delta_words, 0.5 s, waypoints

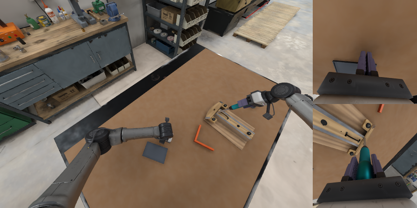R 514 540 310, -39 91 15, -92 -39 -3, 34. L 48 725 154, 0 100 0, 92 0 -38, 3. Base. Head 0 60. Camera 764, 0 87 50, 100 0 0

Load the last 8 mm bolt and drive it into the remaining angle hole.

R up 1 tipaway 0 close 34 L right 14 down 12 away 8 ccw 22 open 2 B500500500
